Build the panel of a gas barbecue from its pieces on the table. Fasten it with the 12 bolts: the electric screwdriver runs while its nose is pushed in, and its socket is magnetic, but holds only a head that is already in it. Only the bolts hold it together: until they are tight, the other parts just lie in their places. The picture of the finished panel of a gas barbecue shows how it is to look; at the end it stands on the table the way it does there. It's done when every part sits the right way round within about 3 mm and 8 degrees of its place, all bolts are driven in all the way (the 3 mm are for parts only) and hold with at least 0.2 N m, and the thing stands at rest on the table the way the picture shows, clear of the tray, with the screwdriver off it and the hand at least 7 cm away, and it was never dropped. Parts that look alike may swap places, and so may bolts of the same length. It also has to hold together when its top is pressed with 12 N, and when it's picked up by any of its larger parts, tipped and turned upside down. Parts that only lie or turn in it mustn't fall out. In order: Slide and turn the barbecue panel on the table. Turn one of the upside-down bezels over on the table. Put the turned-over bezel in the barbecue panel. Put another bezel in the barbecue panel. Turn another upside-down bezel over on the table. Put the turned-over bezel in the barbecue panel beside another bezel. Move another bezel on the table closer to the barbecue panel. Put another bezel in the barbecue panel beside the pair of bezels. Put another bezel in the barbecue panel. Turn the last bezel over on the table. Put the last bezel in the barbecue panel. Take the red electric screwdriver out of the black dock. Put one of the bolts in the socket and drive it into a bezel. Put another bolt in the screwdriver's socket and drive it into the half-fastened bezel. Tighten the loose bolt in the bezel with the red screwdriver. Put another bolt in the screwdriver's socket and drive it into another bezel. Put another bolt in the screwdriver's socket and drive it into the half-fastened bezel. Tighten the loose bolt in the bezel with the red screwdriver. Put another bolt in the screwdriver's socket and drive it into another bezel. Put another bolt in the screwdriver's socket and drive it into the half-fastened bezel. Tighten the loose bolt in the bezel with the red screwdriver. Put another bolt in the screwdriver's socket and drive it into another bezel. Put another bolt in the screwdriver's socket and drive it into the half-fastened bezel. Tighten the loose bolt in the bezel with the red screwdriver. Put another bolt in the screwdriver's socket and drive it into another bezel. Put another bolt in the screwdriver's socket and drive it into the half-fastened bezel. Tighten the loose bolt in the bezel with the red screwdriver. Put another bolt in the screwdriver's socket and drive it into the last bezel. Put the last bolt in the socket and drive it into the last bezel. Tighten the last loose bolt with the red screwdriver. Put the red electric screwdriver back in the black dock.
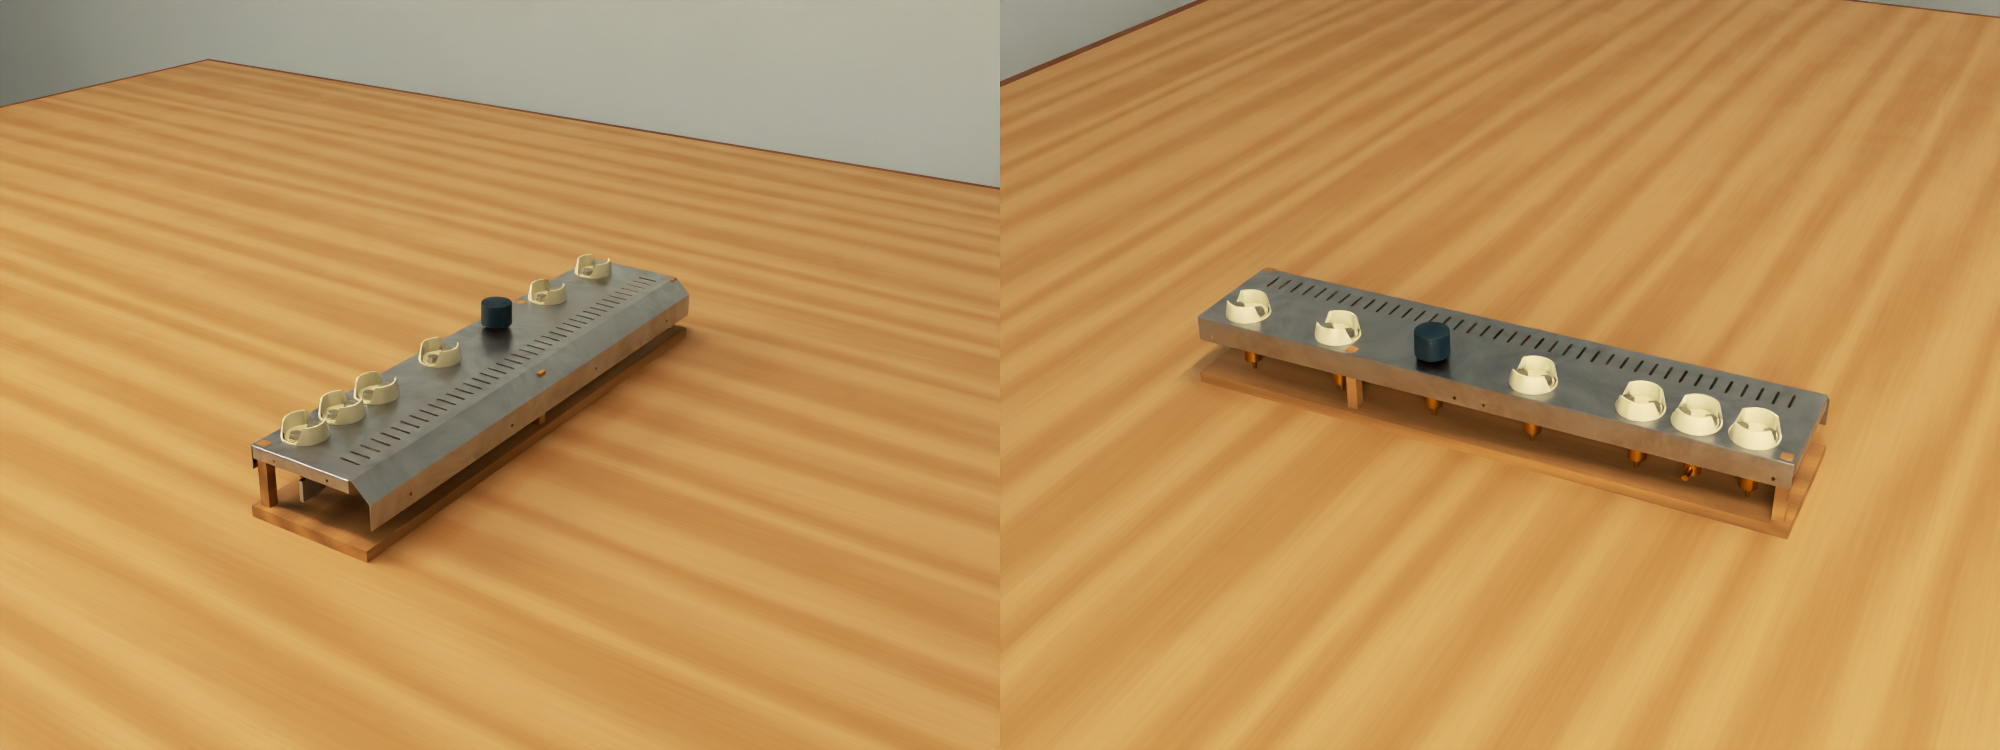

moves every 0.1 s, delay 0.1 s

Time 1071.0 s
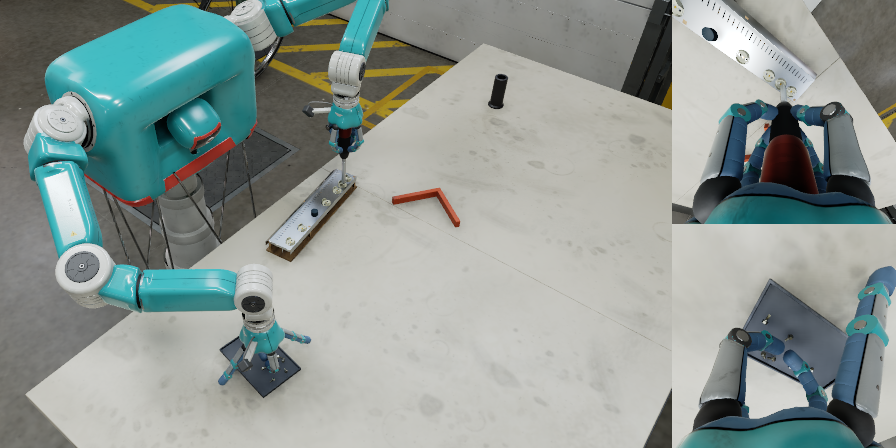C544 R470768425504600494448507585004t500491612i594500610m500508611r407500611e396709431 L509732557499600501422498562022t500519621i518500620m500483620r482500621e525653622

Li470505479m503526483r529505480
Li470505479m503526483r529505480
Li470505479m503526483r529505480
L499500500i470505479m503526483r529505480
L499501500i470505479m503526483r529505480
L499502501i470505479m503526483r529505480
L499503501i470505479m503526483r529505480
Li470505479m503526483r529505480
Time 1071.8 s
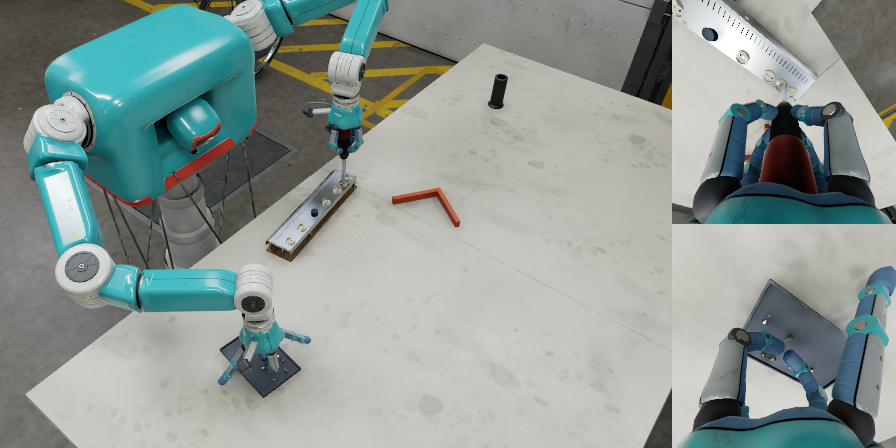C544 R470768425504600494448507585004t500491612i594500610m500508611r407500611e396709431 L509733557499600501422498562022t500519621i518500620m500483620r482500621e525653622

Li470505479m503526483r529505480
L500501501i470505479m503526483r529505480
Li470505479m503526483r529505480
Li470505479m503526483r529505480
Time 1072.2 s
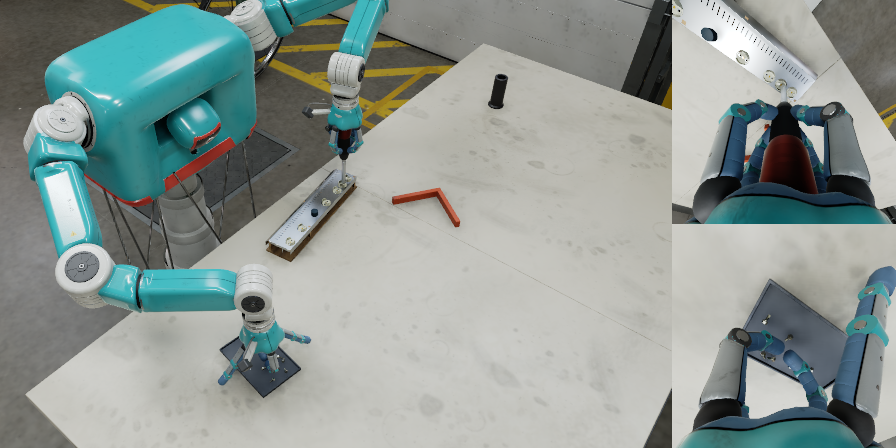C544 R470768425504600494448507585004t500491612i594500610m500508611r407500611e396709431 L509733557499600501422498562022t500519621i518500620m500483620r482500621e525654622

L500502501i470505479m503526483r529505480
Li470505479m503526483r529505480
Li470505479m503526483r529505480
Li470505479m503526483r529505480
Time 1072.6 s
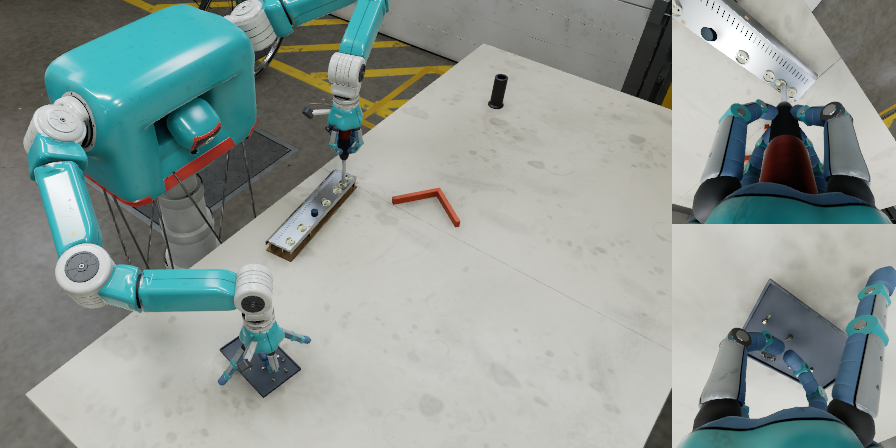C544 R470768425504600494448507585004t500491612i594500610m500508611r407500611e396709431 L509733557499600501422498562022t500519621i518500620m500483620r482500621e525654622

Li470505479m503526483r529505480
Li470505479m503526483r529505480
Li470505479m503526483r529505481
L500502501i470505479m503526483r529505481
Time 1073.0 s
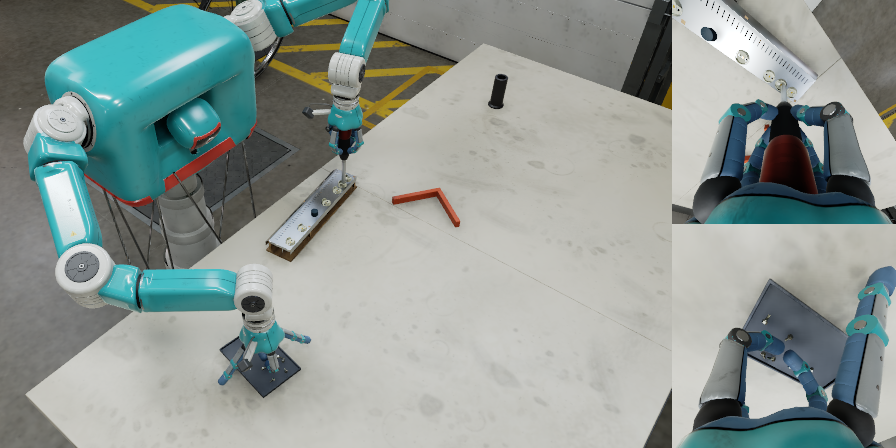C544 R470768425504600494448507585004t500491612i594500610m500508611r407500611e396709431 L509733557499600501422498562022t500519621i518500620m500483620r482500621e525654622

Li470505479m503526483r529505480
Li470505479m503526483r529505480
Li470505479m503526483r529505481
Li470505479m503526483r529505481
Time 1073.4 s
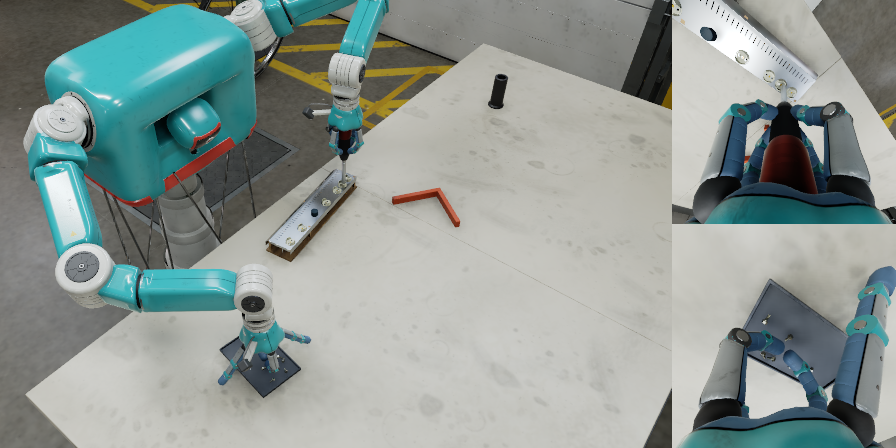C544 R470768425504600494448507585004t500491612i594500610m500508611r407500611e396709431 L509734557499600501422498562022t500519621i518500620m500483620r482500621e525654622

Li470505479m503526483r529505481
Li470505479m503526483r529505480
L499502501i470505479m503526483r529505480
Li470505479m503526483r529505481
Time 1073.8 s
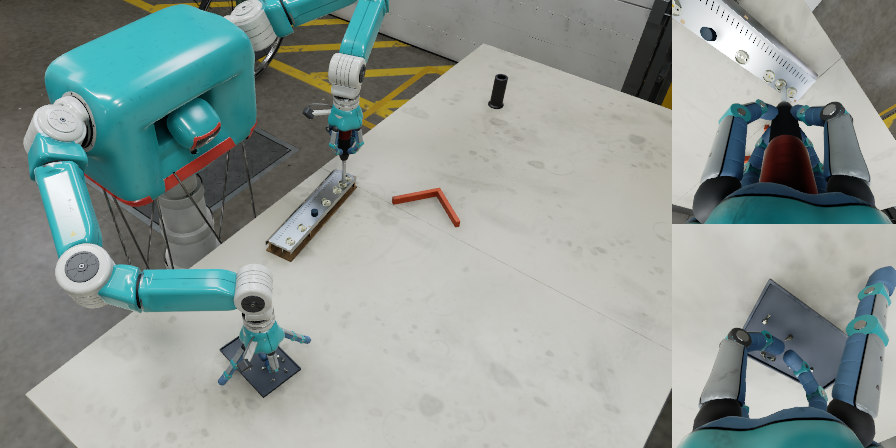C544 R470768425504600494448507585004t500491612i594500610m500508611r407500611e396709431 L509734557499600501422498562022t500519621i518500620m500483620r482500621e525654622

Li470505479m503526483r529505481
L500501501i470505479m503526483r529505481
Li470505479m503526483r529505480
Li470505479m503526483r529505480
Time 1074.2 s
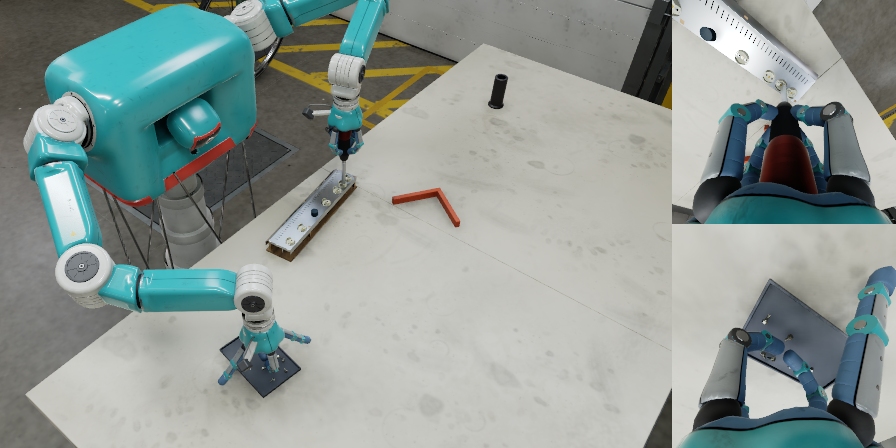C544 R470768425504600494448507585004t500491612i594500610m500508611r407500611e396709431 L509734557499600501422498562022t500519621i518500620m500483620r482500621e525654622

Li470505479m503526483r529505480
Li470505479m503526483r529505480
Li470505479m503526483r529505480
Li470505479m503526483r529505480
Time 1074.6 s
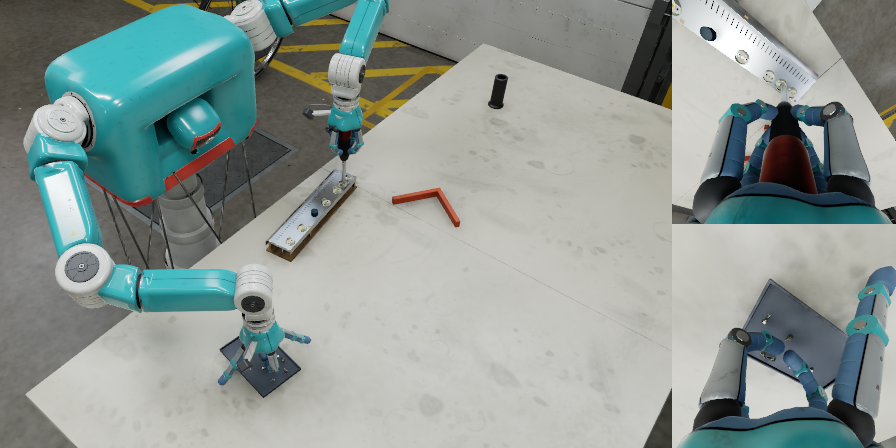C544 R470768425504600494448507585004t500491612i594500610m500508611r407500611e396709431 L509734557499600501422498562022t500519621i518500620m500483620r482500621e525654622

Li470505479m503526483r529505480
Li470505479m503526483r529505480
Li470505479m503526483r529505480
Li470505479m503526483r529505480
Li470505479m503526483r529505480
Li470505479m503526483r529505480
Li470505479m503526483r529505480
Li470505479m503526483r529505480
Li470505479m503526483r529505480
Li470505479m503526483r529505480
Li470505479m503526483r529505480
Li470505479m503526483r529505480
Li470505479m503526483r529505480
Li470505479m503526483r529505480
Li470505479m503526483r529505480
Li470505479m503526483r529505480
Li470505479m503526483r529505480
Li470505479m503526483r529505480
Li470505479m503526483r529505480
Li470505479m503526483r529505480
Li470505479m503526483r529505480
Li470505479m503526483r529505480
Li470505479m503526483r529505480
Li470505479m503526483r529505480
Li470505480m503526484r529505481
Li470505480m503526484r529505481
Li470505479m503526483r529505480
Li470505479m503526483r529505481
Li470505479m503526483r529505481
Li470505479m503526483r529505481
Li470505479m503526483r529505481
Li470505480m503526483r529505481
Li470505480m503526483r529505481
Li470505479m503526483r529505481
Li470505479m503526483r529505481
Li470505479m503526483r529505481
Li470505480m503526483r529505481
Li470505480m503526483r529505481
Li470505480m503526483r529505481
Li470505479m503526483r529505481
Li470505479m503526483r529505481
Li470505480m503526483r529505481
Li470505480m503526483r529505481
Li470505480m503526483r529505481
Li470505479m503526483r529505481
Li470505479m503526483r529505481
Li470505480m503526483r529505481
Li470505480m503526483r529505481
L499500500501500500500i470505480m503526483r529505481
L498499499502500500500i470505480m503526483r529505481
L497499496504500498500i470505480m503526483r529505481
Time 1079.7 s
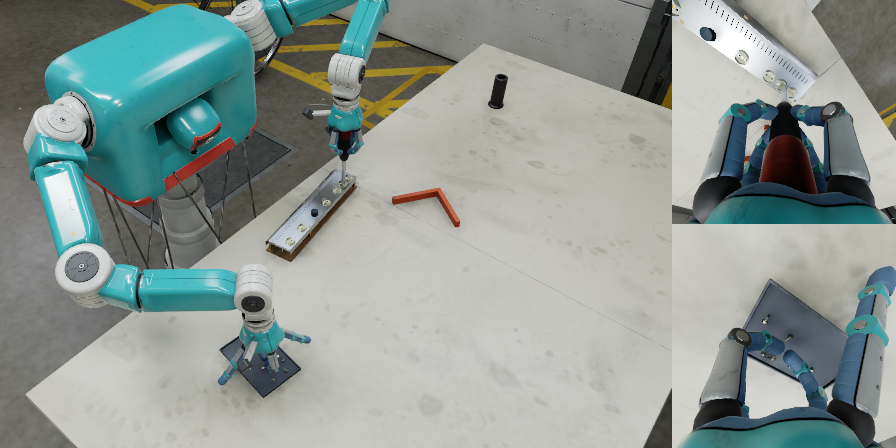C544 R470768425504600494448507585004t500491612i594500610m500508611r407500611e396709431 L509734557499600502422498562022t500519621i518500620m500483620r482500621e525654621

L494499493507500496500i470505480m503526483r529505481
L492500490510500494500i470505480m503526483r529505481e501493462
L492502488511500493500i470505480m503526483r529505481
L492503487512500493500i470505480m503526483r529505481
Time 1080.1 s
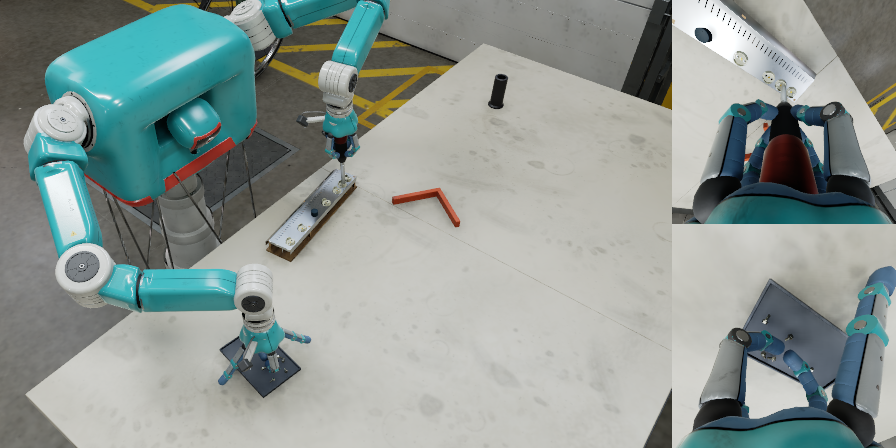C544 R470767425504600494448507585004t500491612i594500610m500508611r407500611e396709431 L507734553506599514422496562022t500519621i518500620m500483620r482500621e526652611

L492503487512500493500i470505480m503526483r529505481
L492504488511500493500i470505480m503526483r529505481
L492504490510500493500i470505480m503526483r529505481
L494504493508500495500i470505480m503526483r529505481
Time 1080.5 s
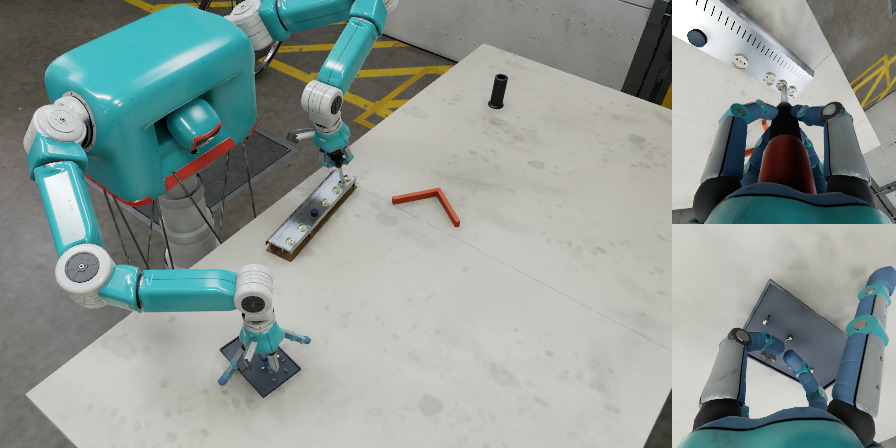C544 R470768425504600494448507585004t500491612i594500610m500508611r407500611e395709431 L504735548516594530421494561022t500519621i518500620m500483620r482500621e524651592

L497503496505500497500i470505479m503526483r529505481
Li470504479m503526483r528505481
Li470504479m503526483r528505481
L500498502i470504479m503526483r528505481
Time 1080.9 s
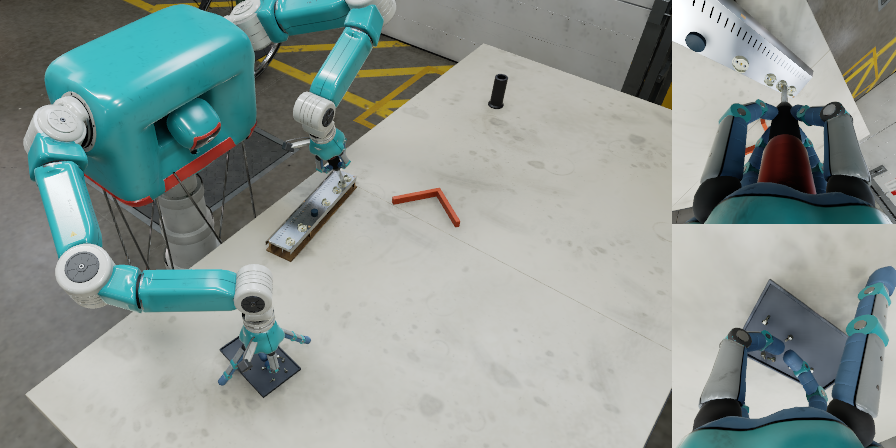C544 R470768425504600494448507585004t500491612i594500610m500508611r407500611e395709431 L503736546520591536421493561022t500519621i518500620m500483620r482500621e522652583

L500497501i470504479m503526483r528505481
L500495501i470504479m503526483r528505481
L499493501i470504479m503526483r528505481
L499490501498500501500i470504479m503526483r528505481
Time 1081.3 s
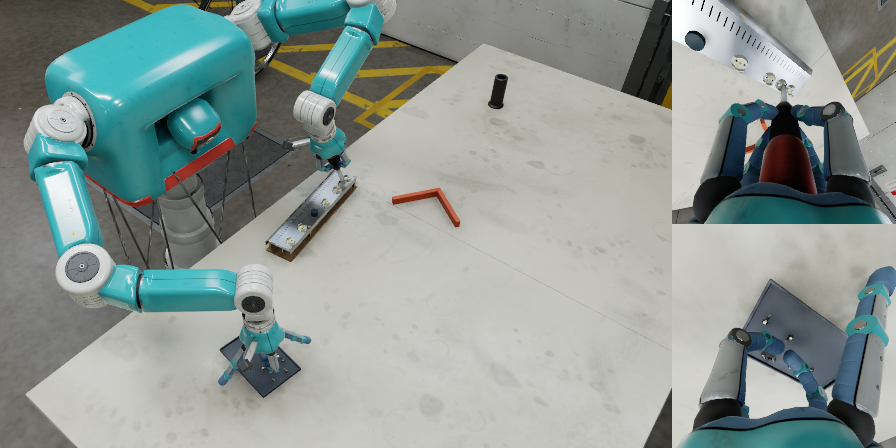C544 R470768425503600494448507585004t500491612i594500610m500508611r407500611e396709431 L503735546519591536421492561022t500519621i518500620m500483620r482500621e522652583

L501490502496500502500i470504479m503526483r528505481
L503492506492500505500i470504479m503526483r528505481e504494524
L504493509489500507500i470504479m503526483r528505481
L505493512487500507500i470504479m503526483r528505481
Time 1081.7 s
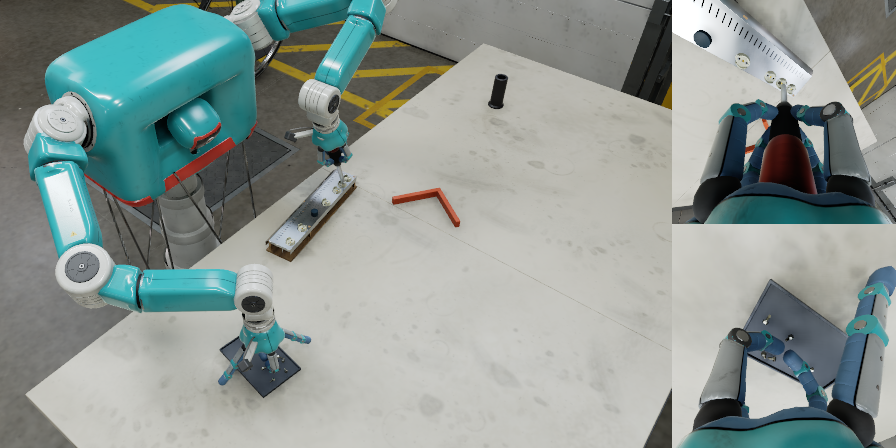C544 R470767425504600494448507585004t500491612i594500610m500508611r407500611e395709431 L504732548514595528421494562022t500519621i518500620m500483620r482500621e523650590

L506495513487500508500i470504479m503526483r528505481
L506495513487500508500i470504479m503526483r528505481
L506496512488500507500i470504479m503526483r528505481
L504497509491500505500i470504479m503526483r529505481
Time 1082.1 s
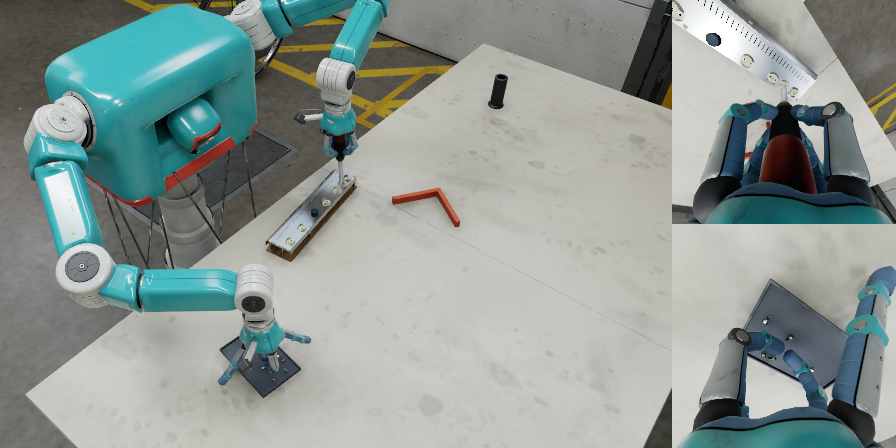C544 R470767425504600494448507585004t500491612i594500610m500508611r407500611e396709431 L506731553503600509422497562022t500519621i518500620m500483620r482500621e525651609

L503498506494500503500i470504479m503526483r529505481
Li470504479m503526483r529505481
Li470504479m503526483r529505481
Li470504479m503526483r529505481
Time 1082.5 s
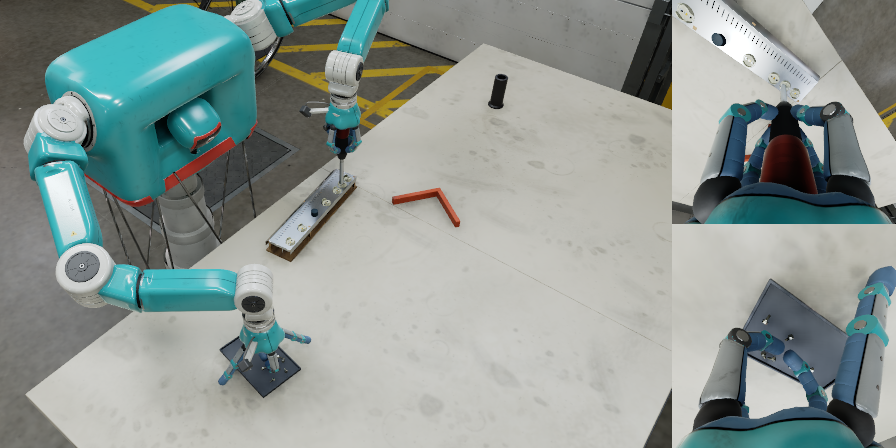C544 R470768425504600494448507585004t500491612i594500610m500508611r407500611e396709431 L507731554499600501422498563022t500519621i518500620m500483620r482500621e525652619

Li470504479m503526483r529505481
Li470504480m502526483r529505481
Li470504480m502526483r529505481
Li470504479m502526483r529505481
Li470504479m502526483r529505481
Li470504480m502526483r529505481
Li470504480m502526483r529505481
Li470504479m502526482r529505480
Li470504479m502526482r529505480
Li470504480m502526483r529505481
Li470504480m502526483r529505481
Li470504480m502526483r529505481
Li470504479m502526482r529505480
Li470504479m502526483r529505481
Li470504480m502526483r529505481
Li470504480m502526483r529505481
Li470504479m502526483r529505480
Li470504479m502526483r529505480
Li470504479m502526482r529505480
Li470504480m502526483r529505481
Li470504480m502526483r529504481
Li470504479m502526483r529504480
Li470504479m502526483r529504480
Li470504479m502526483r529504480
Li470504479m502526483r529504480
Li470504479m502526483r529504480
Li470504479m502526483r529504480
Li470504479m502526483r529504480
Li470504479m502526483r529504480
Li470504479m502526483r529504480
Li470504479m502526483r529504480
